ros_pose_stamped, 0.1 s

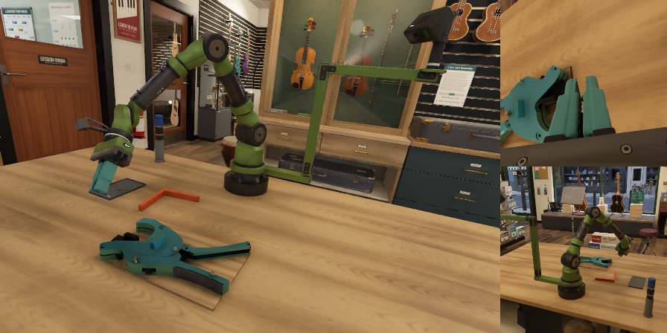R 453 -203 115, 68 26 -69, -3 -92 -39, 8. Camera 854 318 388, -89 -32 -31, -37 93 9
pose: {position: {x: 0.4532, y: -0.2030, z: 0.1152}, orientation: {x: -0.914, y: 0.087, z: -0.354, w: 0.177}}
gripper: {position: 0.0082}

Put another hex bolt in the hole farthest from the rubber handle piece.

pose: {position: {x: 0.4840, y: -0.1676, z: 0.1145}, orientation: {x: -0.880, y: -0.006, z: -0.446, w: 0.161}}
gripper: {position: 0.0002}
